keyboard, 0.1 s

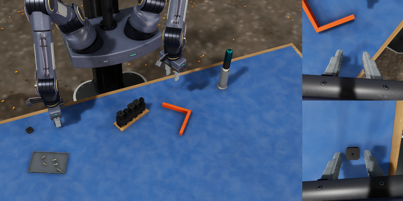R -387 1444 1082, 0 100 0, -35 0 94, 44. L 107 1307 1223, 4 100 4, -71 0 71, 38. Base. Camera 1469, 1 77 64, 100 -1 0

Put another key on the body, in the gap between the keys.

R> f2 e1
